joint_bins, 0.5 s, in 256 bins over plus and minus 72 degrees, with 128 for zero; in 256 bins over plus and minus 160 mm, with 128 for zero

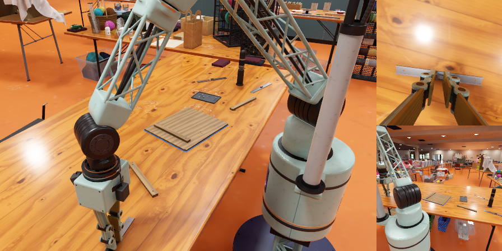R joints -57 40 107 0 32 49, 439 627 30, 1 0 -100, 13 -99 0, 17. Torso joints 5. Base. Camera -5 1043 728, 39 -77 -50, -89 -46 1

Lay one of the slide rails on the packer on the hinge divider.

128 127 128 128 130 128 0 128 128 128 128
